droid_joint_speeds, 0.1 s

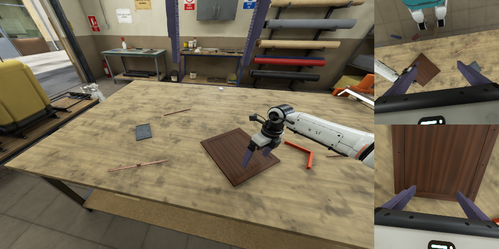R joints 81 31 -91 66 -95 82 -1, 576 -231 817, 0 0 -100, 59 -81 0, 128. L joints 138 1 -101 47 -47 115 -129, 440 28 1269, 0 0 -100, 0 100 0, 128. Torso joints 339. Base. Camera 154 17 1320, 77 15 -62, 20 -98 0

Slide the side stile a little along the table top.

[-0.08, -0.01, -0.02, -0.03, -0.04, -0.09, -0.01, 0.00, 0.00, 0.00, 0.00, -0.01, 0.00, 0.00, 0.00, 0.00, 0.000, 0.000, 0.000, 0.00]
